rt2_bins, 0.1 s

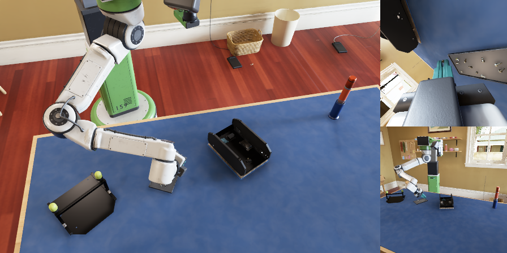R 650 49 825, -47 51 -72, 24 -71 -66, 5. Base. Camera 1274 -228 1819, -59 30 -75, 45 89 0

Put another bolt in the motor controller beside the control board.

0 128 133 129 133 111 145 255 128 128 128
